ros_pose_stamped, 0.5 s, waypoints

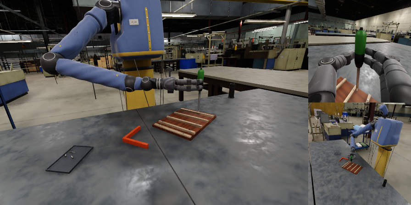R 724 128 224, 49 87 -1, 87 -49 3, 23, tips 0 -23 176, 15 22 178, -15 22 178. Base. Camera 1343 -291 374, -91 27 -31, 30 95 -6
pose: {position: {x: 0.7242, y: 0.1277, z: 0.2237}, orientation: {x: -0.609, y: -0.367, z: -0.612, w: 0.348}}
gripper: {position: 0.0226}
thumb: {thumb_x: 0.0000, thumb_y: -0.0233, thumb_z: 0.1764}
index: {index_x: 0.0152, index_y: 0.0219, index_z: 0.1779}
middle: {middle_x: -0.0152, middle_y: 0.0217, middle_z: 0.1775}
base: {forward: 0.0000, left: 0.0000, turn_left: 0.000}

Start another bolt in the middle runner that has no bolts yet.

pose: {position: {x: 0.7257, y: 0.1558, z: 0.1913}, orientation: {x: -0.609, y: -0.359, z: -0.612, w: 0.355}}
gripper: {position: 0.0079}
thumb: {thumb_x: 0.0000, thumb_y: 0.0011, thumb_z: 0.1660}
index: {index_x: 0.0152, index_y: 0.0012, index_z: 0.1699}
middle: {middle_x: -0.0152, middle_y: 0.0018, middle_z: 0.1696}
